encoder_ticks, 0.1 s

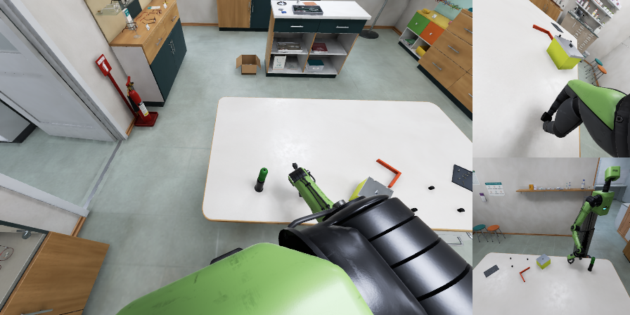R joints -5 28 70 -82 117, 288 -473 806, 2 7 -100, -49 -87 -8, 5, tips 15 31 124, 16 58 126, 6 45 62, -10 43 56. Torso joints 898. Base. Head -22 56. Camera 116 -27 1641, 52 -21 -83, -38 -93 0
1995,2369,2843,1116,3385,5,15,31,124,16,58,126,6,45,62,-10,43,56,898,0,0,2048,1797,2685

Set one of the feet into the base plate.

1989,2376,2851,1172,3301,0,16,41,122,18,49,123,6,45,62,-10,43,56,898,0,0,2048,1797,2683
